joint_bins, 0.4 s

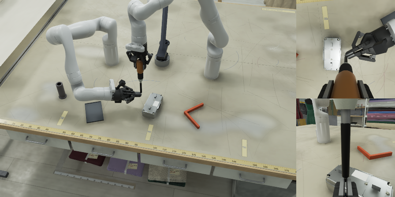R joints -17 68 -26 94 -44 69 -32, 426 -67 104, -41 88 -25, 91 42 0, 2. L joints 46 29 -1 67 1 83 -42, 416 -45 312, 1 0 -100, -9 -100 -1, 36. Camera 1592 259 1328, -68 -15 -72, -21 98 -1

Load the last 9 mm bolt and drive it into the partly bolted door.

128 128 128 128 128 128 128 0 139 129 147 125 119 131 48 1
